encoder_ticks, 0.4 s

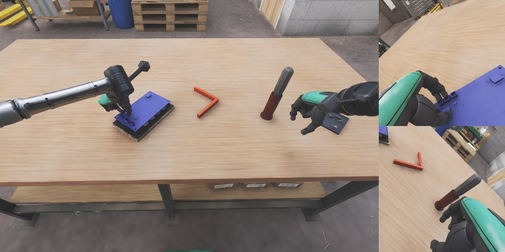R joints 62 89 -65 122 66 -48 31, 470 -330 133, 0 0 -100, 99 17 0, 23, tips 15 20 125, 15 73 125, 6 43 74, -10 41 66, -21 39 59. L joints 80 40 -88 88 38 -83 110, 611 223 61, 10 -8 -99, -60 -80 0, 24, tips 15 -27 124, 23 -66 125, 6 -66 125, -10 -43 56, -22 -42 51. Torso joints 232. Base. Head -1 42. Camera 143 -2 519, 64 -2 -76, -2 -100 0
2756,3065,1310,3434,2794,1500,2404,23,15,20,125,15,73,125,6,43,74,-10,41,66,-21,39,59,2955,2502,1051,3044,2481,1099,3296,24,15,-27,124,23,-66,125,6,-66,125,-10,-43,56,-22,-42,51,232,0,0,2048,2032,2525

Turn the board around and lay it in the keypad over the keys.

2756,3065,1310,3434,2793,1500,2404,23,15,20,125,15,73,125,6,43,74,-10,41,66,-22,40,58,2951,2500,1050,3040,2479,1103,3297,9,18,-49,117,22,-54,122,5,-56,122,-10,-43,56,-22,-42,51,232,0,0,2048,2032,2525
